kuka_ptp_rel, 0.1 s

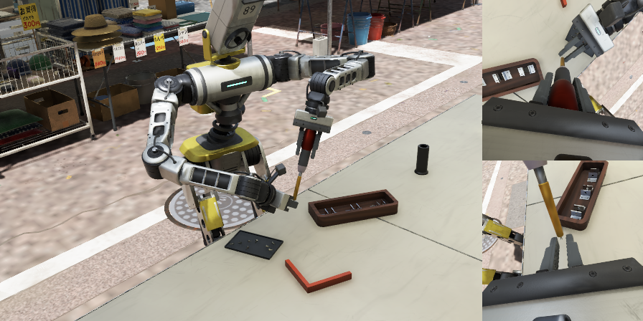R joints 63 32 -74 73 -59 66 -80, 481 -35 96, -20 78 -59, 97 25 0, 14. L joints 97 33 -88 100 -80 72 26, 461 33 236, 11 -37 -92, -66 -72 21, 35. Torso joints 377. Base. Camera 1668 -807 930, -80 41 -43, 48 87 -6

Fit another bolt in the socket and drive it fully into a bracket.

R: PTP_REL {A1 0.07, A2 0.13, A3 0.06, A4 0.05, A5 0.06, A6 0.14, A7 -0.01}
L: PTP_REL {A1 0.07, A2 0.13, A3 0.08, A4 -0.01, A5 0.12, A6 0.13, A7 -0.12}
L: GRIP(24.6)
